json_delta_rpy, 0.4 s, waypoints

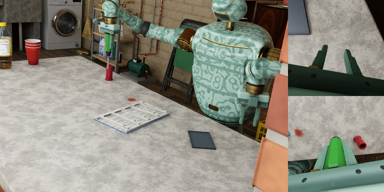R 386 -564 999, -1 0 -100, 0 -100 0, 31. L 421 320 893, 1 1 -100, -54 84 0, 40. Base. Camera 1628 898 1415, -69 -65 -34, -71 70 9

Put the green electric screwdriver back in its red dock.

{"right": {"position": {"x": 0.1, "y": 0.3, "z": 0.8}, "grip": 0.19}, "left": {"position": {"x": 0.3, "y": 0.4, "z": 0.3}, "rotation": {"roll": -0.2, "pitch": 0.2, "yaw": 0.2}}, "base": {"forward": -4.1, "left": -11.2, "turn_left": -1.2}}
